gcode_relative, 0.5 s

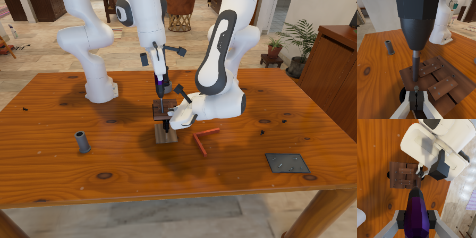R 420 -14 316, 8 13 -99, 99 14 10, 33. L 447 30 164, -38 -84 -37, -91 42 -1, 2. Camera 1118 3 669, -78 6 -63, 7 100 1

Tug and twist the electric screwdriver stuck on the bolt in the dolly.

T1 G91 G1 X-6.1 Y-1.0 Z-0.9 A0.6 B-2.2 C0.0 S23.6
T2 G91 G1 X0.0 Y0.0 Z0.0 A0.0 B0.0 C0.0 S0.0
